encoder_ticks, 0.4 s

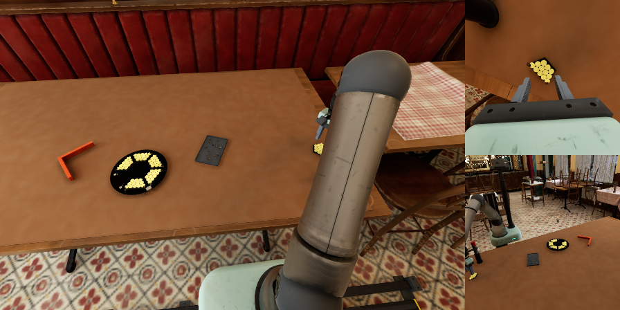R joints 24 39 -9 89 7 52 22, 535 -292 52, 0 0 -100, 84 54 0, 50. Torso joints 405. Base. Camera 9 141 652, 63 -7 -77, -12 -99 0
2324,2493,1946,3064,2125,2640,2300,50,405,0,0,2048

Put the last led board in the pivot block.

2374,2491,2030,3057,2065,2644,2011,50,405,0,0,2048
